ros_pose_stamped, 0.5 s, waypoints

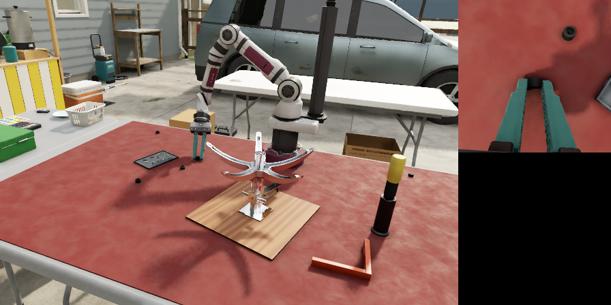R 146 -311 15, 57 17 -80, 28 -96 0, 18. Camera 1217 218 557, -86 -32 -40, -36 93 3
pose: {position: {x: 0.1455, y: -0.3113, z: 0.0154}, orientation: {x: -0.940, y: -0.134, z: -0.309, w: 0.046}}
gripper: {position: 0.0177}

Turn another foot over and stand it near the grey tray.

pose: {position: {x: 0.1468, y: -0.3101, z: 0.0210}, orientation: {x: -0.975, y: -0.138, z: -0.174, w: 0.027}}
gripper: {position: 0.0119}
